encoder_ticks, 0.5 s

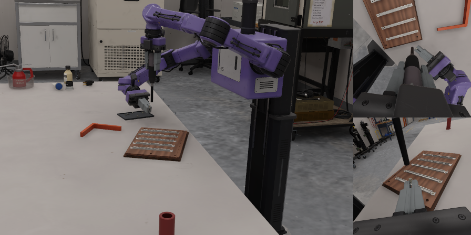R joints 49 56 111 96 -16 -71 106, 456 -97 94, -16 94 -28, 99 17 0, 3. L joints 115 6 85 81 78 113 -108, 450 -69 281, 0 1 -100, 57 -82 -1, 32. Torso joints 688. Base. Camera 1130 1771 667, -38 -88 -29, -92 39 4
2611,2688,3308,3139,1866,1245,3249,3,3358,2113,3020,2967,2934,3338,823,32,688,0,0,2048

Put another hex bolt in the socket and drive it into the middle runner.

2606,2688,3311,3135,1880,1240,3239,5,3371,2069,3020,2901,2938,3351,797,22,688,0,0,2048
